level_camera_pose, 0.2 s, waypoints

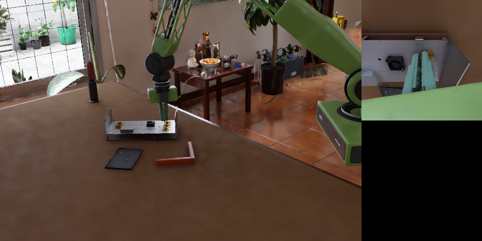R -94 688 1611, 2 100 -9, 98 0 20, 5. Base. Camera 725, -2 39 92, 100 4 0
R476672653502600491598500520005 B500500500

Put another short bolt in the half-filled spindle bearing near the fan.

R476672653502600491598500520000
